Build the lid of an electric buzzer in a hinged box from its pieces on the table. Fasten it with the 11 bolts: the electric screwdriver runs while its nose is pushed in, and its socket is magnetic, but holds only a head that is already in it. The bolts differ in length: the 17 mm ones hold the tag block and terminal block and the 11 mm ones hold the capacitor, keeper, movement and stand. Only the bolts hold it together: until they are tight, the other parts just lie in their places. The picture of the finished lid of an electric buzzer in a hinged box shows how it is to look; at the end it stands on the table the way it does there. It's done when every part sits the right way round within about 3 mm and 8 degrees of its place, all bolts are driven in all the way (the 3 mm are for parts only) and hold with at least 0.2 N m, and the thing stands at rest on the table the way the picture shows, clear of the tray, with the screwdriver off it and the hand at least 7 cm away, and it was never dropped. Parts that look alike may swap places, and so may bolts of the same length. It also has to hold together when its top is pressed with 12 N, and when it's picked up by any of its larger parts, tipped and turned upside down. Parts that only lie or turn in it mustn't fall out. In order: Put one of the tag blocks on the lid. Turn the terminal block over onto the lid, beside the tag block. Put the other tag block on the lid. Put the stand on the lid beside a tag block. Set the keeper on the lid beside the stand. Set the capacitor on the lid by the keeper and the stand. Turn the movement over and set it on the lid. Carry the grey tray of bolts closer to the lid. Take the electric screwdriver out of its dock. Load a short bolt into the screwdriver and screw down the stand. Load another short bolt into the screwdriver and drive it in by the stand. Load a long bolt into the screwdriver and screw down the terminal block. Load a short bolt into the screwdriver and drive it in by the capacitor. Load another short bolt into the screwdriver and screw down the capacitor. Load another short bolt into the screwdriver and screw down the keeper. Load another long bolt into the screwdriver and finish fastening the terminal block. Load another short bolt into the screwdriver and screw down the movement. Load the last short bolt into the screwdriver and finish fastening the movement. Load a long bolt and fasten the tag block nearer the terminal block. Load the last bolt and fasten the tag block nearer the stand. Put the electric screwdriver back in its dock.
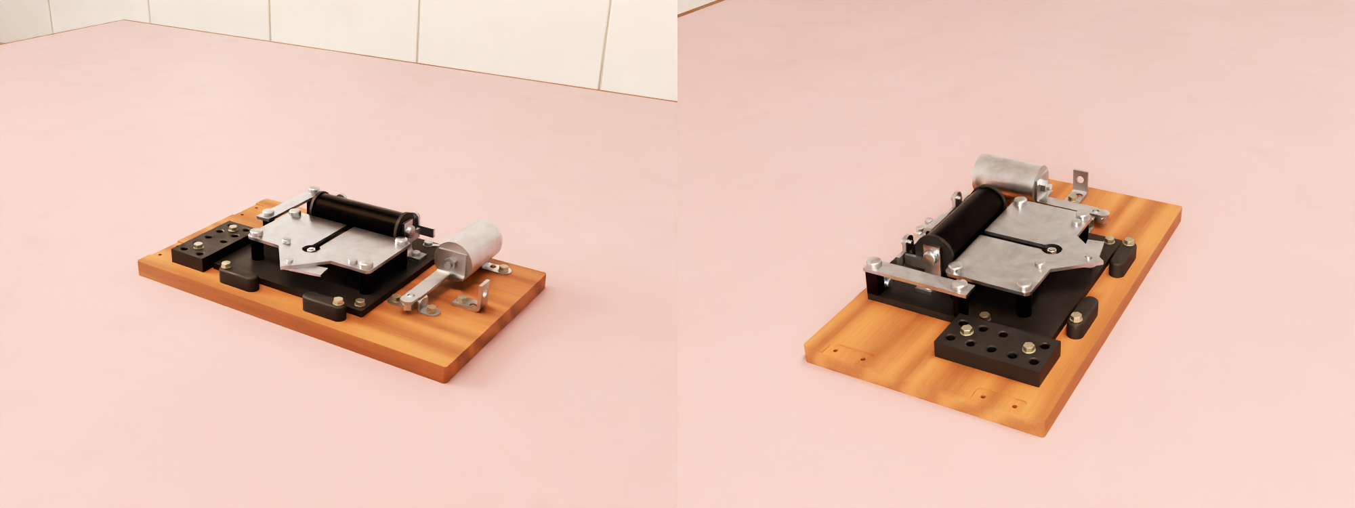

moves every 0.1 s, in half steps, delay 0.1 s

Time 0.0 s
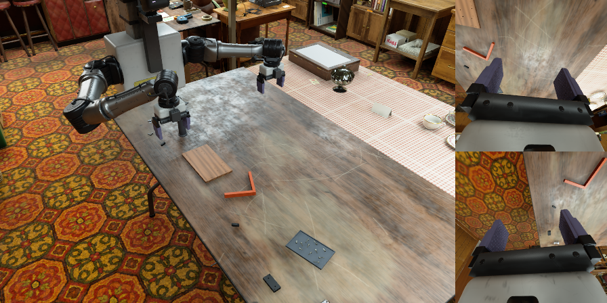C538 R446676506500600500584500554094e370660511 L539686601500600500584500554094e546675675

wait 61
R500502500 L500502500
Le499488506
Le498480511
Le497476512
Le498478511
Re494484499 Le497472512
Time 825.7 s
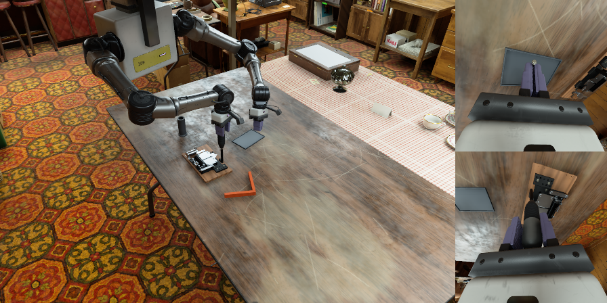C538 R487722571497600501445499417032e415668535 L528755621495594466441470425002e516690714

L451498477481490471500
L439494470474486464500
L430492467472484461500
L430490467470484459500
L429488465470482457500
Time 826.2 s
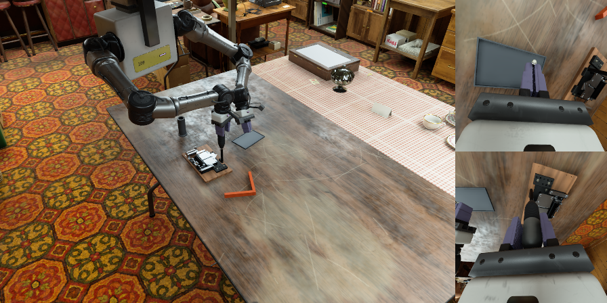C538 R487722571497600501445499417032e415668535 L514753614525583449439473425002e510697718

L430486467470482457500
L433486467472482458500
L436486470473484460500
L447490476477486467500
L461492482484490477500
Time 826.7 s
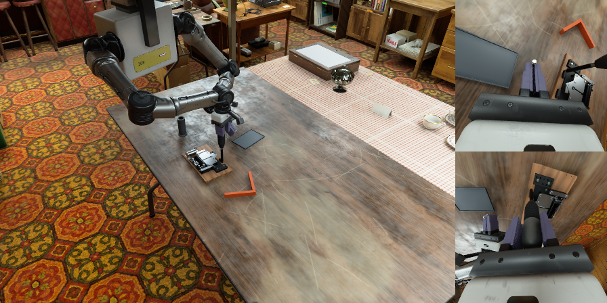C538 R487722571497600501445500417032e415668535 L497750606559552438441475423002e492717714

L480496491491496487500
hold
hold
L500500500
hold
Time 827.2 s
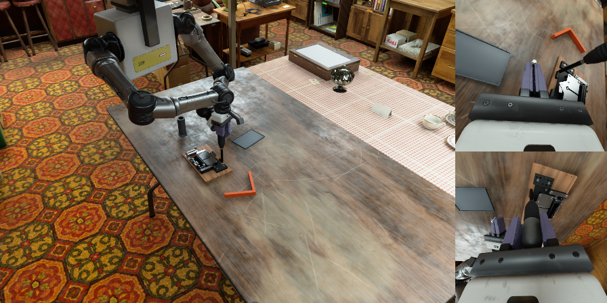C538 R487722571497600501445499417032e415668535 L493749604564544437442475423002e485722711

L499500501
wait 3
R499510501
R499502501500494500500
R499494501500492500500
R499484501
R499482501
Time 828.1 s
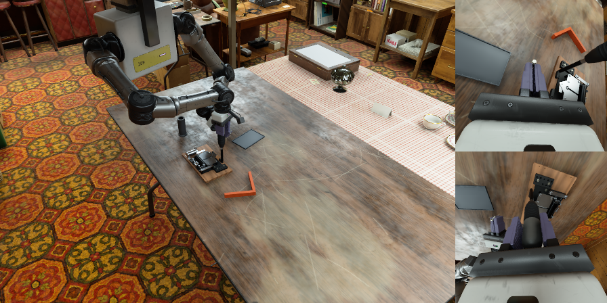C538 R487721571497600501447499415032e415667535 L493749604564544437441475423002e485722711

R500482500
hold
hold
hold
hold
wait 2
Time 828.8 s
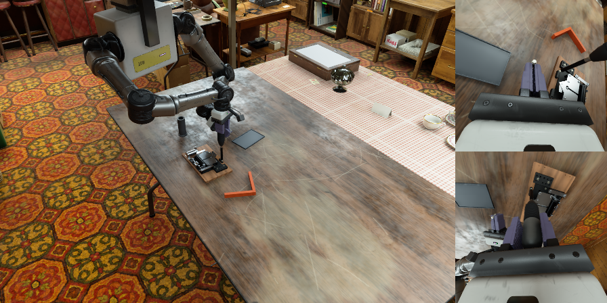C538 R486719572497600501448499415032e415666534 L493749604564544437442475423002e485722711

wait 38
R500484500
R501460499
R501434499
R501416499
R501410507500498500500
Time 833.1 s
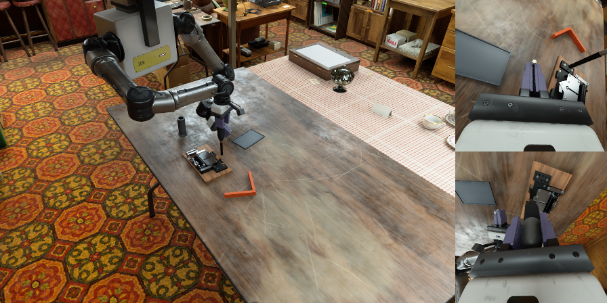C538 R486710572497600501448499415032e415662533 L493749604564544437441475423002e485722711

R508414520
R517434547
R526466577
R532490599
R536500606
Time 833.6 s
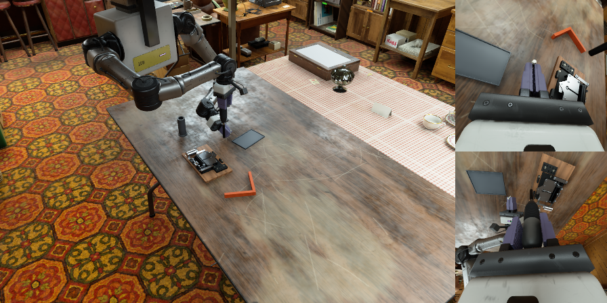C538 R490694583497600501448499414032e421654537 L493749604564544437442475423002e485722711

R532502596
R524506576
R515512551
R508516526
R503514509
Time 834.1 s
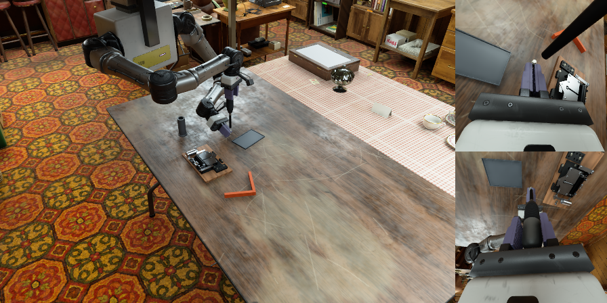C538 R497697603497600501448499414032e434655551 L493749604564544437442475423002e485722711

hold
L500498500
hold
hold
hold
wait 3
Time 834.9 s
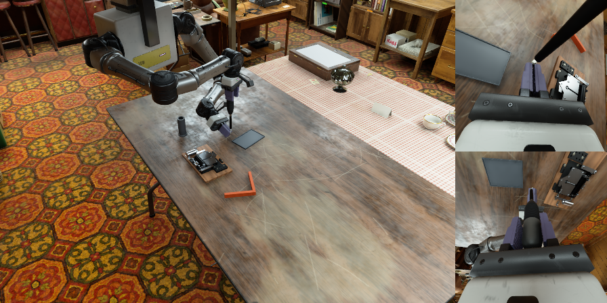C538 R497698604498600501448500414032e434656552 L493749604564544437442475423002e485722711

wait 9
R500502500
R499504499
R497506497
R499506499
R500508500
R501506501
